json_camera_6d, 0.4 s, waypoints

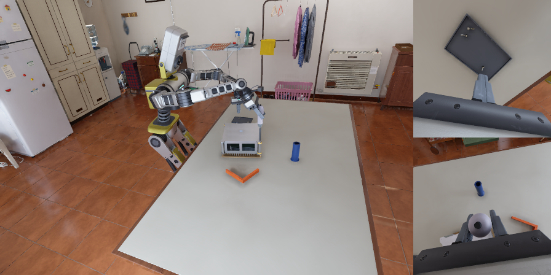R 302 -122 1286, 63 74 25, -29 52 -81, 35. L 249 -204 1854, 9 85 52, -99 13 -5, 0. Base. Camera 873, -9 -85 -52
{"right": {"position": [0.302, -0.122, 1.286], "rotation": [0.721, -0.438, -0.537, -0.287, 0.517, -0.807], "gripper": 0.035}, "left": {"position": [0.249, -0.204, 1.854], "rotation": [0.109, 0.513, -0.851, -0.990, 0.131, -0.048], "gripper": 0.000}, "base": [0.000, 0.000, 0.000]}

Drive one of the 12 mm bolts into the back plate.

{"right": {"position": [0.302, -0.118, 1.288], "rotation": [0.725, -0.433, -0.535, -0.287, 0.516, -0.807], "gripper": 0.015}, "left": {"position": [0.249, -0.203, 1.854], "rotation": [0.109, 0.513, -0.851, -0.990, 0.131, -0.048], "gripper": 0.003}, "base": [0.000, 0.000, 0.001]}
